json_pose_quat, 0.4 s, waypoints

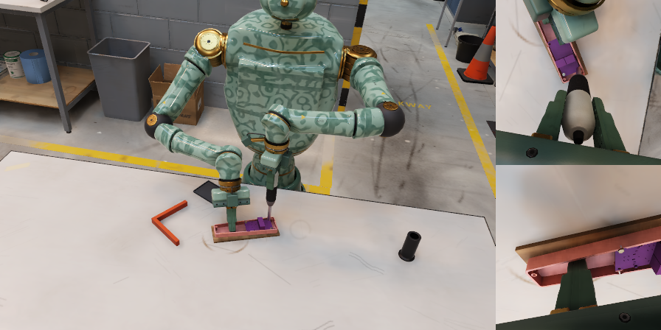R 495 -80 786, 42 15 -90, -34 94 -1, 0. L 438 27 940, 0 1 -100, -97 26 0, 30. Base. Camera 1409 75 1739, -79 -10 -61, -16 99 5
{"right": {"position": [0.495, -0.080, 0.786], "rotation": [0.225, -0.170, 0.959, 0.037], "gripper": 0.000}, "left": {"position": [0.438, 0.027, 0.940], "rotation": [0.002, -0.610, 0.793, 0.002], "gripper": 0.030}, "base": [0.000, 0.000, 0.000]}

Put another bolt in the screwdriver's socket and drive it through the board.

{"right": {"position": [0.493, -0.081, 0.773], "rotation": [0.214, -0.171, 0.961, 0.038]}, "left": {"position": [0.439, 0.027, 0.937], "rotation": [0.001, -0.609, 0.793, 0.003], "gripper": 0.000}, "base": [0.000, 0.001, 0.000]}
